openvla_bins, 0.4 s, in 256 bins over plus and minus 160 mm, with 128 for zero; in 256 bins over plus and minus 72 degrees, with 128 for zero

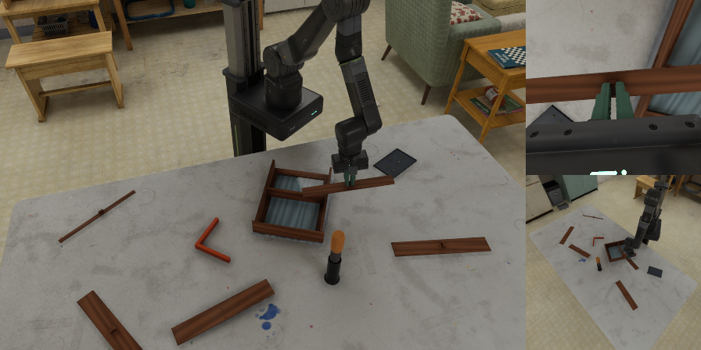R 293 22 1436, 15 68 72, -99 15 6, 7. Base. Camera 1172, -3 -70 -71

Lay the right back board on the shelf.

96 131 120 136 171 168 0 128 128 128
